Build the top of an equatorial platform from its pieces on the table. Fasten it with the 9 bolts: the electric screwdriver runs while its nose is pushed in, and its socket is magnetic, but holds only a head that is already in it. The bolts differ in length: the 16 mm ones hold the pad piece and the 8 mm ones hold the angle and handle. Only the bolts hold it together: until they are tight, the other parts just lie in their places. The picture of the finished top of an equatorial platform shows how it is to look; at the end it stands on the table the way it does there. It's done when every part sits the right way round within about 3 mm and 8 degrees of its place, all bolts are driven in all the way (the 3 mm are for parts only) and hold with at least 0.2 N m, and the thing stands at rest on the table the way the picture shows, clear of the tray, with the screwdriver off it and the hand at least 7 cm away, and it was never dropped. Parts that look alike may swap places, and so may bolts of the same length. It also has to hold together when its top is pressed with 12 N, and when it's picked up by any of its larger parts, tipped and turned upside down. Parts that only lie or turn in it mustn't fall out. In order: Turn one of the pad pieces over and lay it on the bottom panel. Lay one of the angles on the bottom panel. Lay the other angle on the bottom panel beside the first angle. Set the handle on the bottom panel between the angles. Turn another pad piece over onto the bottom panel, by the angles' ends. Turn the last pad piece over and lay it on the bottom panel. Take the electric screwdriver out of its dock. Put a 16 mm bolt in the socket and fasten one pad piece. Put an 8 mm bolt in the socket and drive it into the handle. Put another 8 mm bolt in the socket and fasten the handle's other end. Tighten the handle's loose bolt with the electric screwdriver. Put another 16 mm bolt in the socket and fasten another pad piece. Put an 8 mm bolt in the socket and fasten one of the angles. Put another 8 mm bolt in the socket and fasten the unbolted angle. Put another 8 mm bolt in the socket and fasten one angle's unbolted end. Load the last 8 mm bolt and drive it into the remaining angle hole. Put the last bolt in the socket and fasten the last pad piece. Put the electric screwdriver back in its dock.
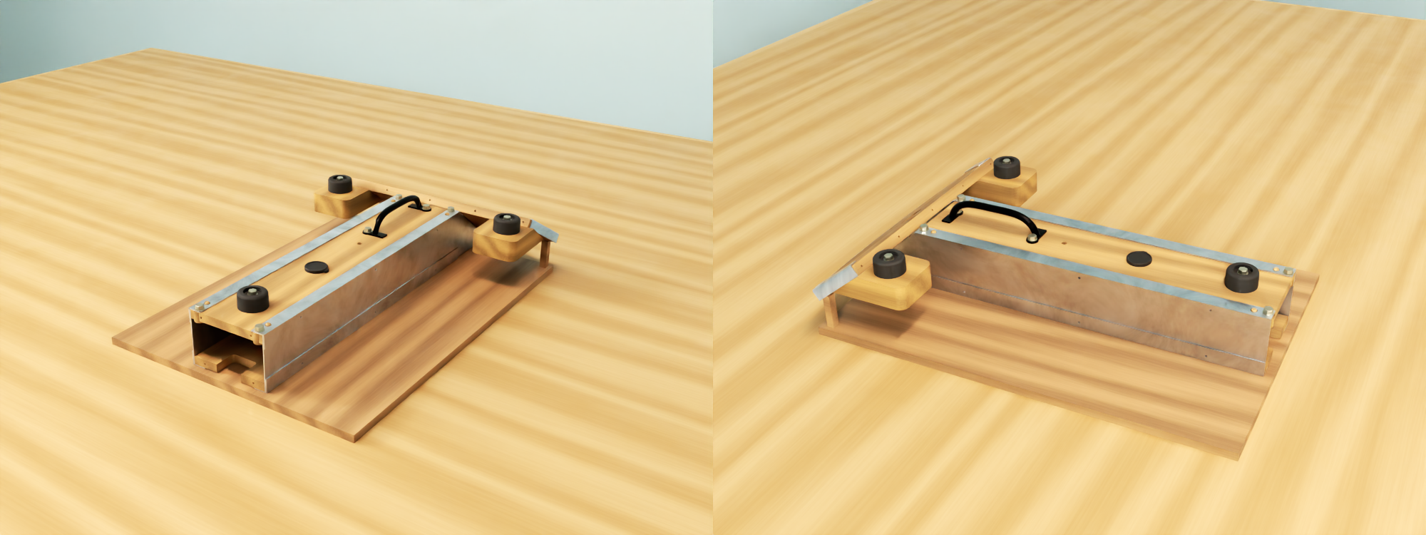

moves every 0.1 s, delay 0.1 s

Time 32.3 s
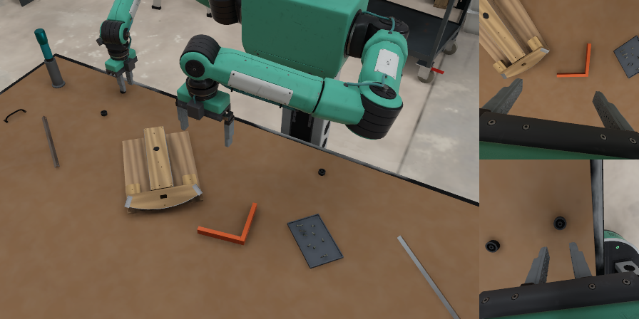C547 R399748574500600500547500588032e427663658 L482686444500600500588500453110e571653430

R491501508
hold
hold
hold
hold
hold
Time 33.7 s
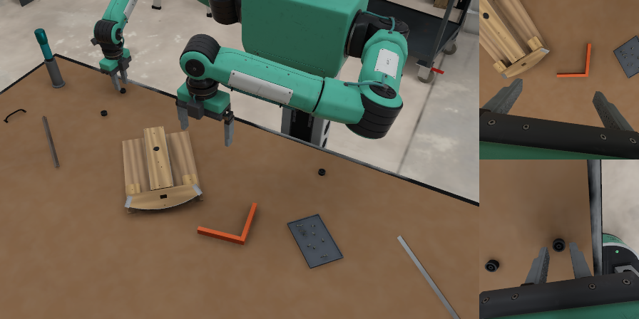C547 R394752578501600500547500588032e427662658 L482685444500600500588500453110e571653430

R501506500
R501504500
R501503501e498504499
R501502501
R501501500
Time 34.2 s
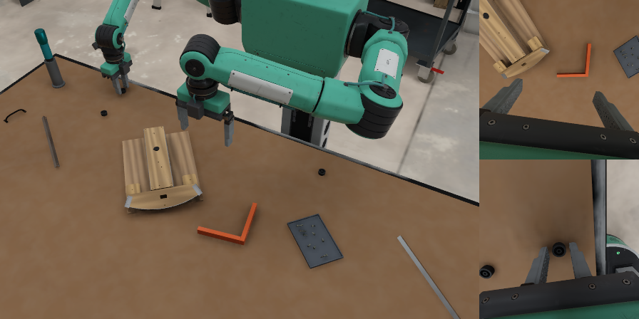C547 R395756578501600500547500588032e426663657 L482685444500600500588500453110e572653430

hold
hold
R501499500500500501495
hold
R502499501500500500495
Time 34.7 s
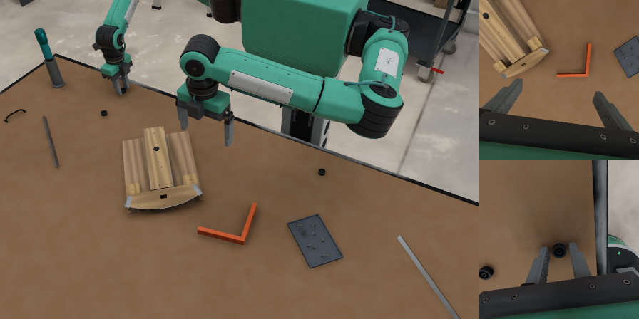C547 R394757578500600500547500588027e426663657 L482686444500600500588500453110e572653430

hold
R501499500500500500495
hold
R501498500500500500495
hold
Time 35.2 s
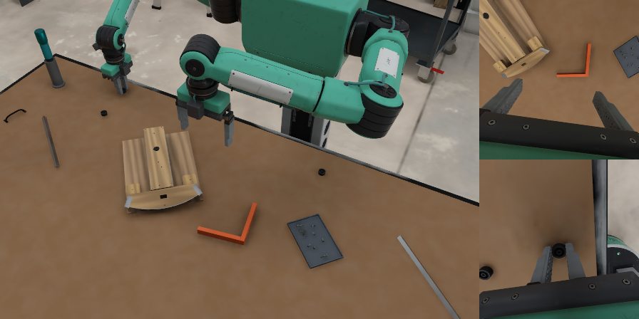C547 R395757578500600500547500588021e426663657 L482685444500600500588500453110e572653430

hold
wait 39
R501494501
R501488501
R501477500
R501466499
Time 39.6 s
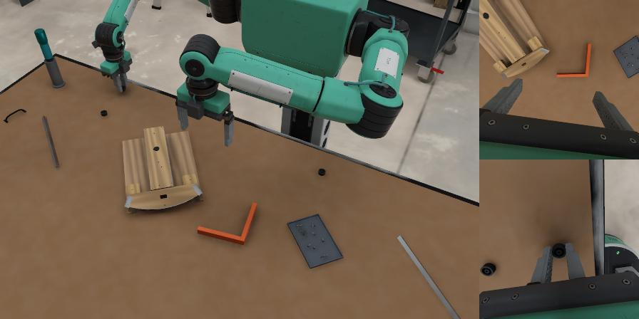C547 R395754578500600500547500588021e427663658 L482686444500600500588500453110e572653430

R502457499e509501508
R502452500
R502448500
R503447500e505503504
R503446500
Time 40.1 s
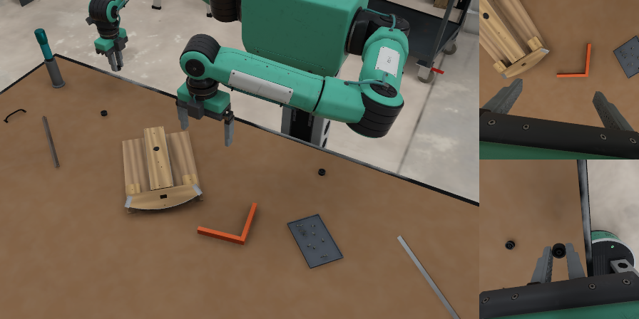C547 R395726578500600500547500588021e433662663 L482686444500600500588500453110e572652430

R502447500
R501449500e495502496
R500451500
R500457501e493496494
R500465501e497484495
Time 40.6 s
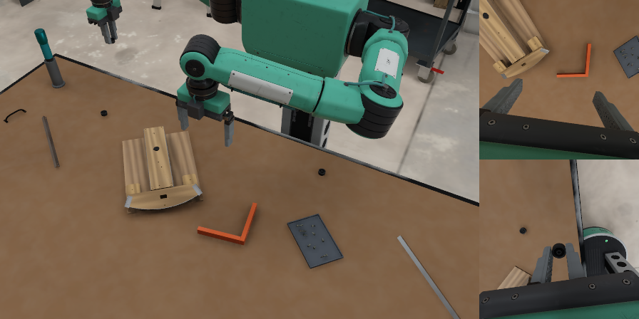C547 R395702578500600500547500588021e432663663 L482686444500600500588500453110e572653430

R501474501e499481496
R501481500
R500489500500500501500e498492498
hold
hold
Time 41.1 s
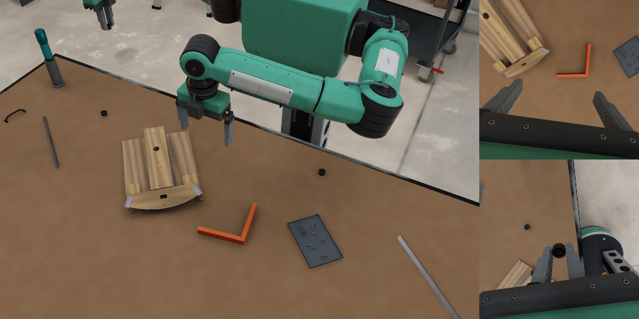C547 R395692578500600500547500588021e432657661 L482685444500600500588500453110e572653430

R502499500
hold
B500497500
B500489500
B500476500
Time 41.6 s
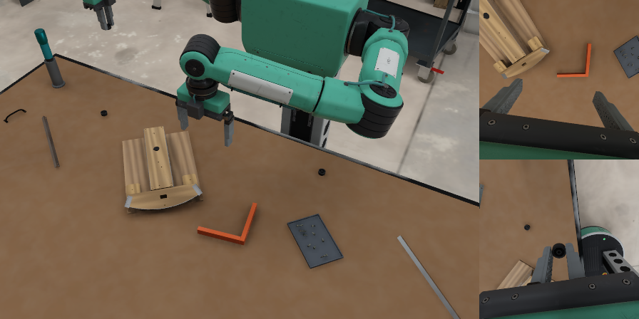C547 R395692578500600500547500588021e432657662 L482685444500600500588500453110e571652430

B500463500
B500452500
B500445500
B501440500
B501440500
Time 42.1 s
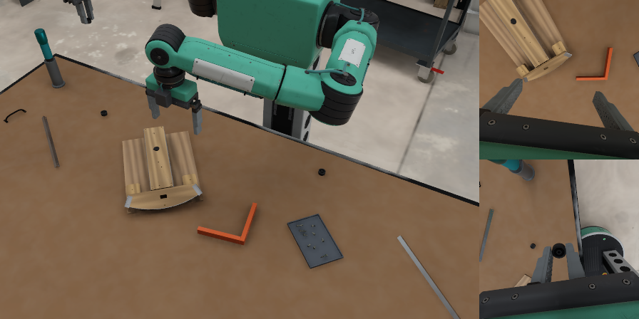C547 R373692590500600500547500588021e413657671 L460685456500600500588500453110e553652440

B500443500
B500449500
B500458500
B500469500
B500482500
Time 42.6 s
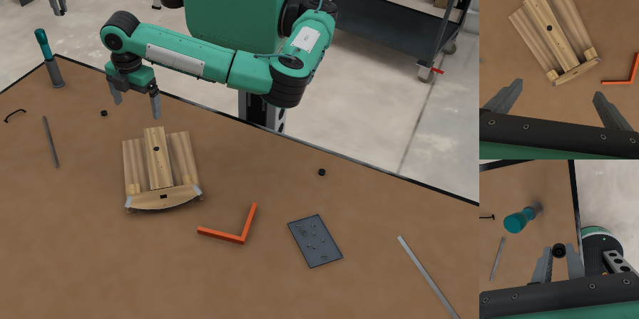C547 R349692602500600500547500588021e388657685 L436685468500600500588500453110e528652453

hold
hold
hold
hold
hold
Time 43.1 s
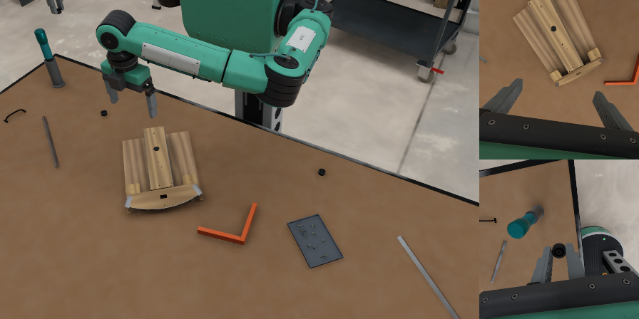C547 R348692603499600500547500588021e384657687 L435685469500600500588500453110e524652455

hold
hold
hold
hold
hold
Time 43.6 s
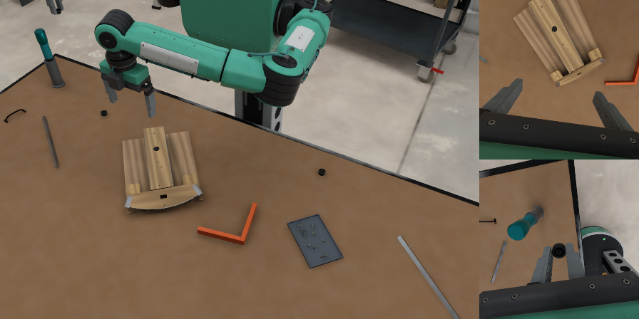C547 R347692603500600500547500588021e384657687 L434685469500600500588500453110e524652455

hold
hold
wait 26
Re495511498
Re492520497
Re491522495
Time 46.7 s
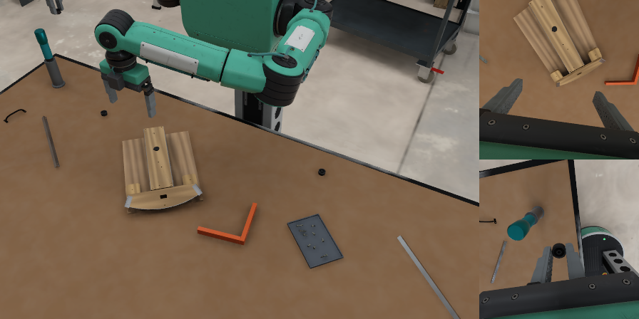C547 R347692603500600500547500588021e383661686 L434686469500600500588500453110e524652455

Re491520495
Re491520494
Re492517494
Re493517494
Le499498500
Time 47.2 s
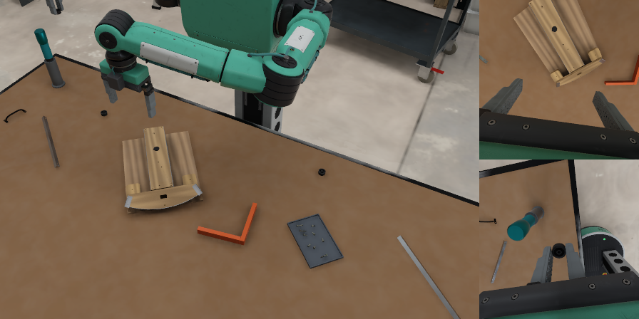C547 R347692604500600500547500588021e380669685 L434686469500600500588500453110e524653456

Re498502498
Le499497499
Re497506498
hold
hold
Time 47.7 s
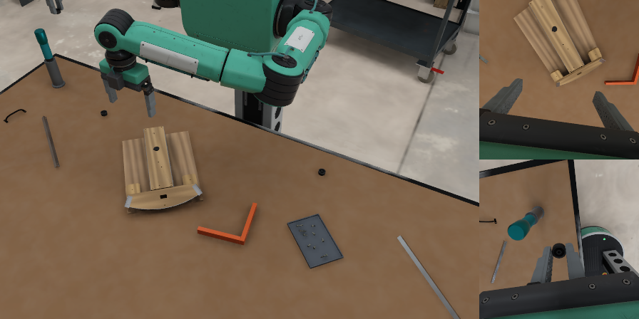C547 R347692603500600500547500588021e379670684 L434685469500600500588500453110e524652456

hold
R503498497499500499500 L502499500501499501500
R505498491498500496500e495492496 L503499500502496504500e509493499
R507497481496500492500e491485492 L503499500504491508460e517493496
R512496470493500487500e486485487 L504497499507486511460
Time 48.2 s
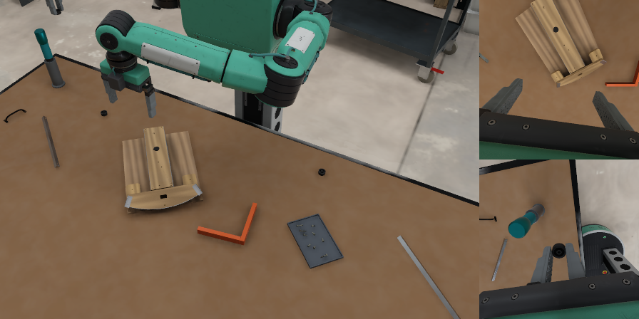C547 R348692602502600499547500588021e378670683 L434686469498600501589503455110e525652455

R516495460490500483500 L504497499511482514460
R518495452489500481500 L505497499515480517460
R519494449489500480500 L505495498517478518468
R520494449489500479500 L505493498519478517500
R521493450489500480500e478506472 L505493499521479516500
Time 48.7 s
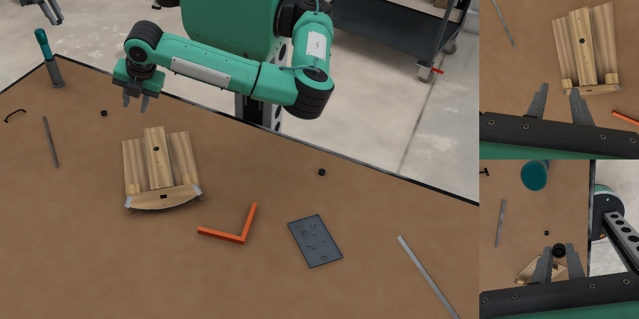C547 R355690580533593483547500588021e368667672 L436684468468593517594533491032e542659450

R522492449489500481500 L505493499523480515500
R523492448489501482500 L506493498524481514500
R524492447490501482500 L507493497526482514500
R525492448490500483500 L507493497527484513500
R524491449491500484500 L507492497528485513500e529530505
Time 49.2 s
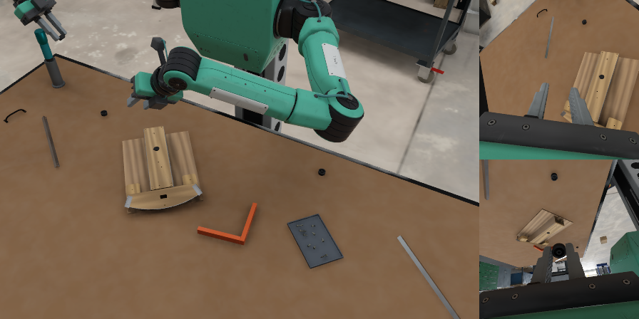C547 R367686552562571467547500588021e357669657 L438681467436569534576550542032e561675449

R524491450491501485500 L507491497529487512500
R526491451492501486500 L507491497530490511500
R527492451492501487500 L508491496530492511500
R527492451492500487500 L508492497530493510500
R528492452493500488500 L509492497527495509500
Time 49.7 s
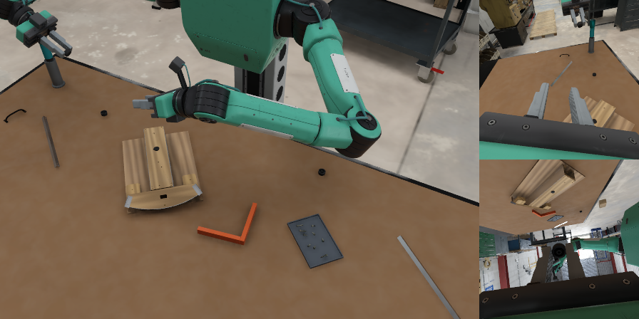C547 R379682524579546458547500588021e349673638 L441676465416531545553529579032e574692453

R528493454493501489500 L507493498523498508500
R528493456493501490500 L505494499517499506500
R529493456494500490500 L502496501512499504500
R531493456495500491500 L501497501507500503500
R532493456495501492500
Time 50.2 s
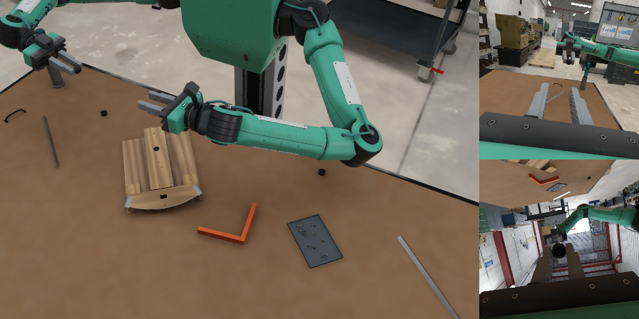C547 R394679499586523455547500588021e345680616 L444673463411502546546502589032e578705457

R533492458495501493500e502511455 L501499501
R534493461496500493500 L501499502500500500500
R536493463496500494500
R539493466497501495500e507508459 L501499501
R542492471497501496500
